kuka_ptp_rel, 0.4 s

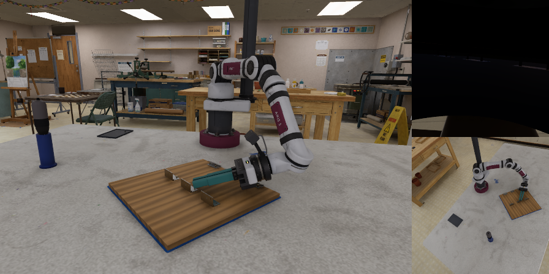R joints -30 81 62 -99 107 -68, 468 20 32, 17 -94 -28, 98 18 1, 5. Camera 1015 151 295, -95 -20 -26, -21 98 2

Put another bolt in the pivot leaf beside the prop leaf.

PTP_REL {A1 0.00, A2 0.65, A3 -0.61, A4 0.01, A5 -0.03, A6 0.05}
GRIP(6.2)
